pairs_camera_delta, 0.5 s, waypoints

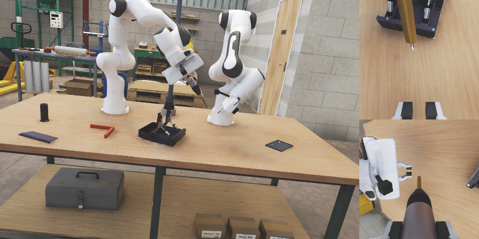R 57 -196 1334, 54 81 22, -84 51 18, 37. L 213 -33 1381, -68 69 24, 10 -24 97, 14. Camera 527, 10 -95 -30

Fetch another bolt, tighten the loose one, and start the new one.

R: position x=-14 y=+42 z=+31 rotation rx=+0.8 ry=-7.6 rz=+24.4 grip=-9 | L: position x=+101 y=+41 z=+24 rotation rx=-11.4 ry=+16.7 rz=-5.6 grip=-5
